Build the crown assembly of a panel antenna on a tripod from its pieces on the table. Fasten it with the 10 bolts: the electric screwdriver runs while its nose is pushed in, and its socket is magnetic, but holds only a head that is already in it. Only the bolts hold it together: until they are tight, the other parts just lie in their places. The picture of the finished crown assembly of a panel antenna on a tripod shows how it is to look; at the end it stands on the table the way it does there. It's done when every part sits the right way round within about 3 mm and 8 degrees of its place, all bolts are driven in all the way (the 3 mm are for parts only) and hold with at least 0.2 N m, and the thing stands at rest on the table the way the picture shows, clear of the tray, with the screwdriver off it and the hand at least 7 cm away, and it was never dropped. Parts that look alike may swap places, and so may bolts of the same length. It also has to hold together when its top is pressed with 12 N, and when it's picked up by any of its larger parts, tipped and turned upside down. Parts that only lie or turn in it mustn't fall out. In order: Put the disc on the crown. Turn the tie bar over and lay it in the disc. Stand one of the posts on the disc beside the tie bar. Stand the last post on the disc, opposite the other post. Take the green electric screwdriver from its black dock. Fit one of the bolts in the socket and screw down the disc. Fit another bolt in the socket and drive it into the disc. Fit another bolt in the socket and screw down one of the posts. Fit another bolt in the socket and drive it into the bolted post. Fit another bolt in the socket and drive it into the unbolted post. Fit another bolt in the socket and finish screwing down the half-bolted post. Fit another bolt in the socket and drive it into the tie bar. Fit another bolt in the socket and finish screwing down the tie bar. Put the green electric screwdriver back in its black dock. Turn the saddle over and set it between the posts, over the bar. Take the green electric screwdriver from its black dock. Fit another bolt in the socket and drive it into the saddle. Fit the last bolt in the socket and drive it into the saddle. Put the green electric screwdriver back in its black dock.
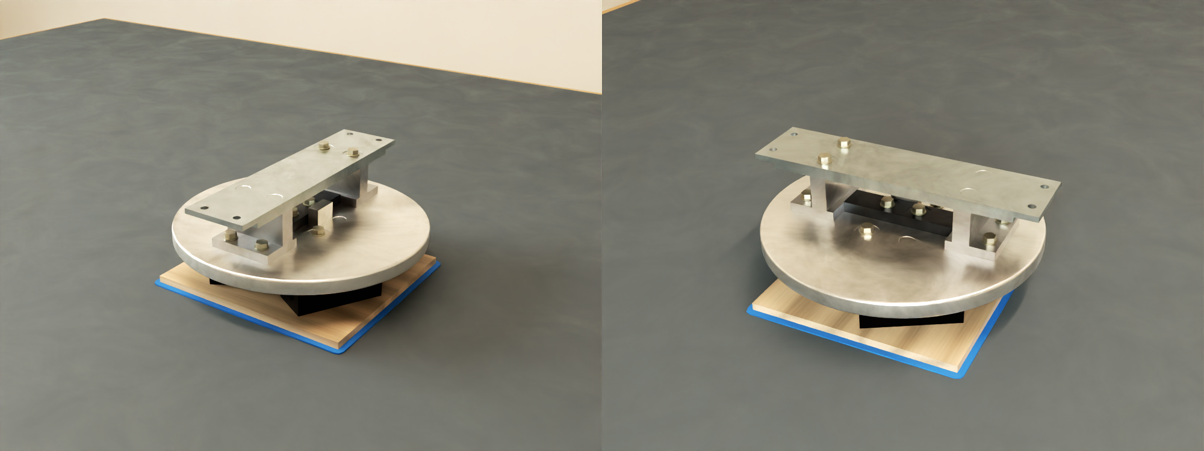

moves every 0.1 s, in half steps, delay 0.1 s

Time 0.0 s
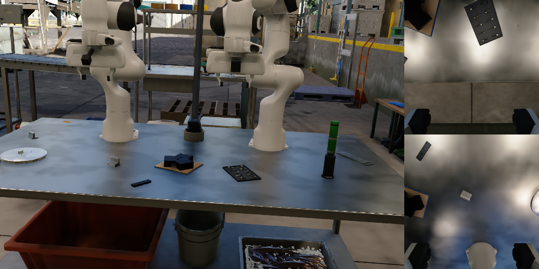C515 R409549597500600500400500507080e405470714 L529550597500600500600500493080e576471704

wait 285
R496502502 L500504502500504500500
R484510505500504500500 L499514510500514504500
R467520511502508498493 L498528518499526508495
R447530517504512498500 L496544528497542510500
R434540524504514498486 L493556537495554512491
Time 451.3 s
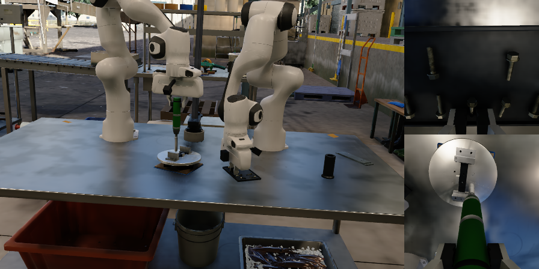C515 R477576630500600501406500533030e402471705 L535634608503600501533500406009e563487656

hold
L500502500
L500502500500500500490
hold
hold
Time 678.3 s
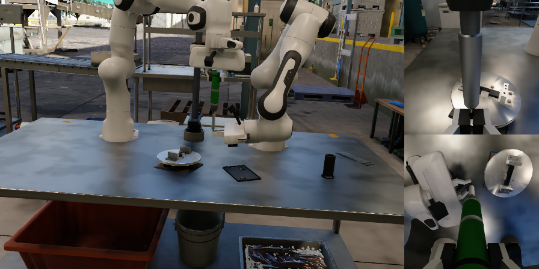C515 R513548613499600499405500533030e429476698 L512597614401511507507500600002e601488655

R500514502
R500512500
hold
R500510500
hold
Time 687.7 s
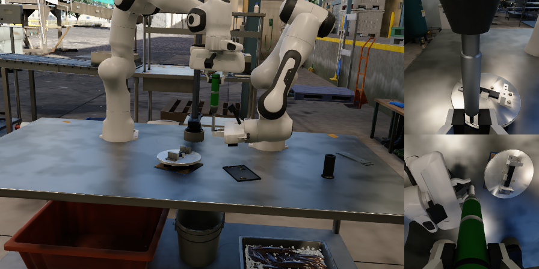C515 R513550613499600499406499533030e429476698 L512597614401511507507500600013e601487655

R482496504 L508498499
R462498503 L518498496
R438508499 L534500497494500499500
R423518493 L542502498483502493500
R411522488 L540508503465508485500
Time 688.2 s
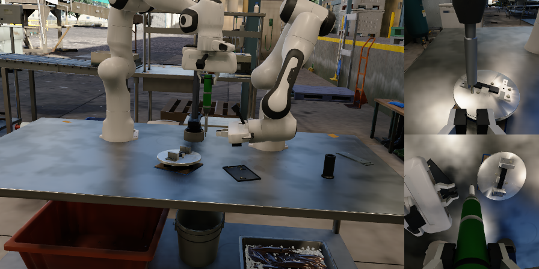C515 R504551614499600499405500532030e424475699 L517597614401512507507503600009e601486657

R406532484 L535514505448514476500
R408544484 L529518508439518473500
R418552485 L521522510435522471504
R435554490 L517522511435526471500
R455552494 L515522511437530469500
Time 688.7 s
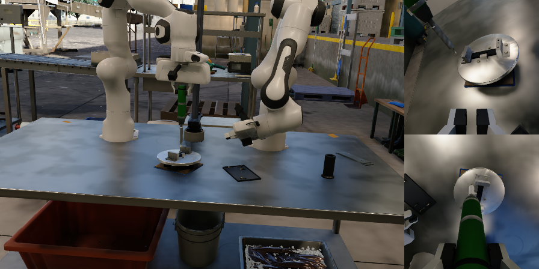C515 R481562610500600499405500533030e411472700 L525601615408537509527548583009e593480666

R476540496 L513522511441534469500
R492526501 L513522509443538471497
R500512500 L513522511445542471500
L511524511447546470507
L511522511451548472500
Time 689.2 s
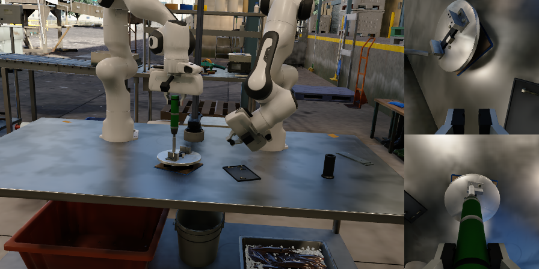C515 R476570609499600499406500533030e412472699 L529607618425565511564569533013e583475673

L513520511453552472500
L515520513457554472500
L515522513462556473500
L515522511466560473500
L515522511468562473500
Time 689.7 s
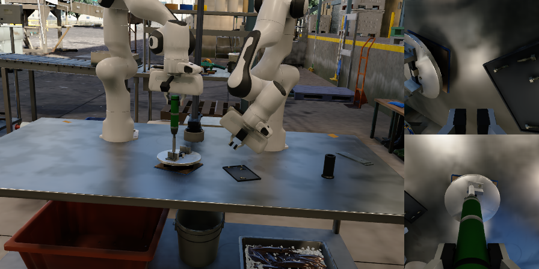C515 R477570609499600499406500533030e412472699 L533613621449585512580552469010e578474677

L517522513472564472500
L517522513476564474500
L517522511482566473500
L517526511486566475500
L515532509490560477500
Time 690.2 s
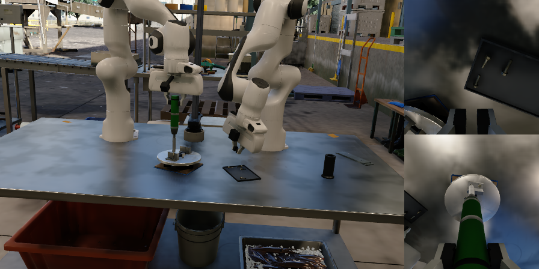C515 R476570609499600499406500533030e412472699 L537618624480597513552522418010e577475675

L513534509494548482500
L506534505497528490500
L502528502498512496500
L498516500
hold
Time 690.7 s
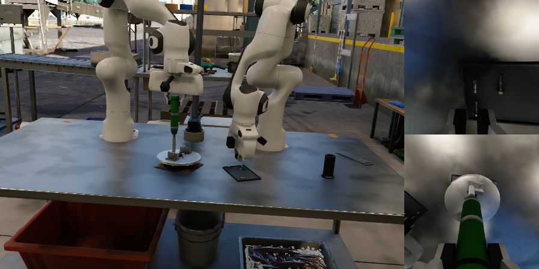C515 R477570609499600499406500533030e412472699 L539626625495599513527514405010e577479666

hold
L500502500
hold
hold
hold
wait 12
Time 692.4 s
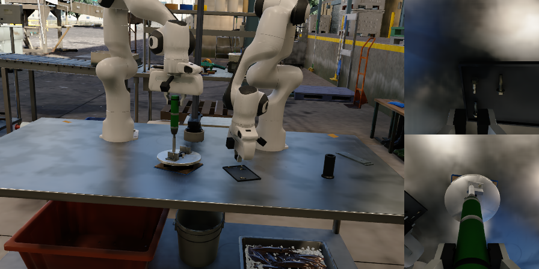C515 R476570609499600499406500533030e412472699 L539627625494599513527514405010e577479665

hold
hold
hold
hold
hold
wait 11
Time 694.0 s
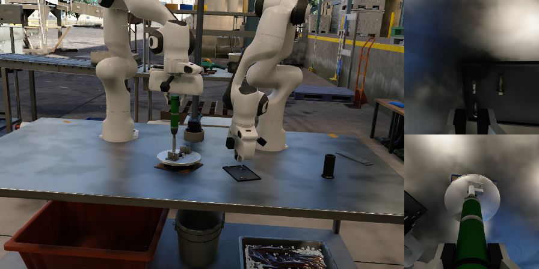C515 R476570609499600499406500533030e412472699 L539627625494599513527514405010e577479665

hold
hold
hold
hold
hold
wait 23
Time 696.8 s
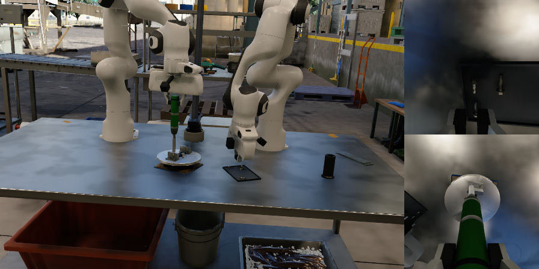C515 R476570609499600499406500533030e412472699 L539627625494599513527514405010e577479665

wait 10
R500500500 L500502502
R502506502 L500510502
R502510502 L502518504
R502510502 L502518502500498500500
R500506500 L502512500
R500506500 L500508498
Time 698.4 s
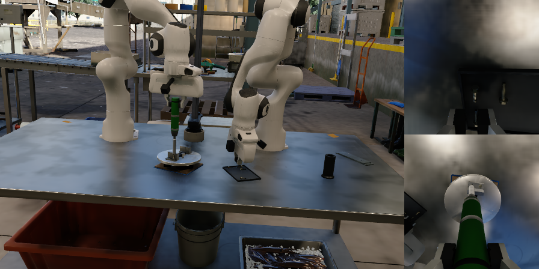C515 R477573609499600499405500533030e413473698 L539630625494599513528514405010e577481661

R500504500
R500504500 L498504500
R500504500 L498506502
R500504500
R500502500 L500504502
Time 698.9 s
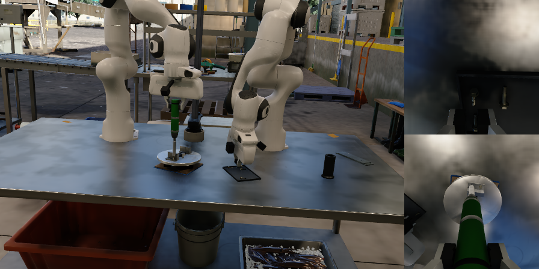C515 R477574609499600499406500533030e414473698 L539631625494599513528514405010e576482660

L502504500
hold
L502502498
hold
L502502500
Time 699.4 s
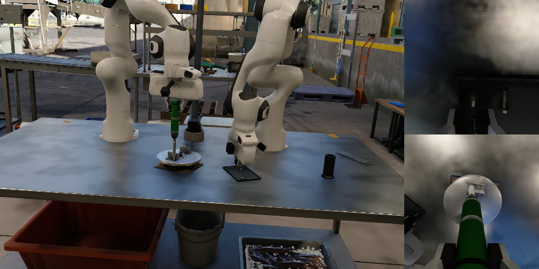C515 R477575609499600499406500533030e414473698 L540632625494599513528514405010e576483659

L500502500
hold
L498502500
hold
L500504502
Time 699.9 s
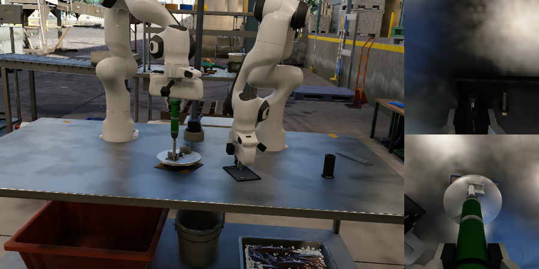C515 R477575609499600499406500533030e414473698 L540633625494599513528514405010e576483658

hold
L500504500
L500504498
L502504500
L502504500
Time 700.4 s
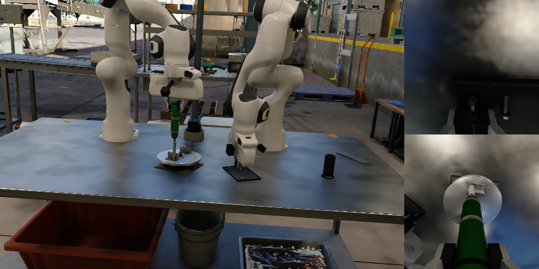C515 R477574609499600499406500533030e414473698 L540634625494599513528514405010e575484657

hold
L498502500
hold
L498502500
L498502500500500500490
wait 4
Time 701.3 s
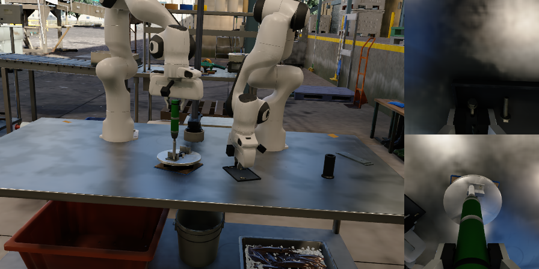C515 R477574609499600499406500533030e414473698 L540634625494599513528514405010e575484657

hold
hold
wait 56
R500500500 L498490496498500500500
R500502500 L493480489496500498500
R500504500 L486480475490500497500
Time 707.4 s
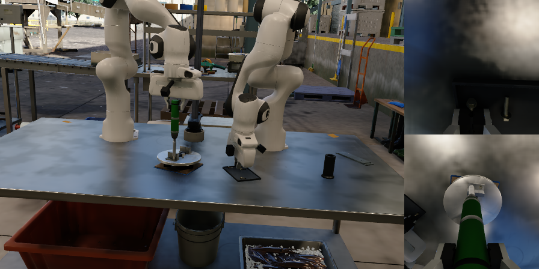C515 R477575609499600499406500533030e414473698 L539634625494599512528513405003e575484657

R500506500 L479490464484500495500
R500506500 L481500466484500495500
R498504500 L486508475488502495500
L493510487492502497500
L498508496
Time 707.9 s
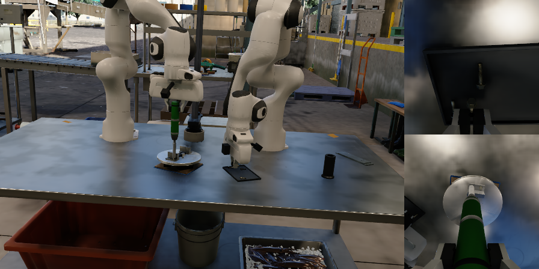C515 R477576609499600499405500533030e415473698 L535632618498600501528502404003e568484659

R500502500 L500506500
L500506500
R500502502 L502504500
L502504500500498500514
L500502500500498500506
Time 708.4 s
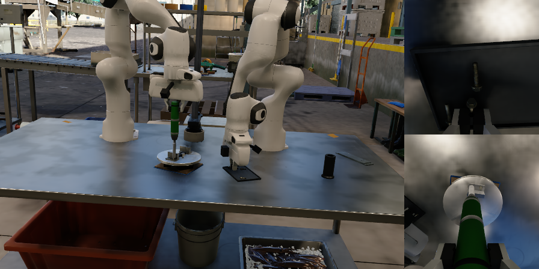C515 R477576609499600499406500533030e415473698 L535633617499600500528500404003e566485658

hold
L500500500
R500504500
hold
R498504498
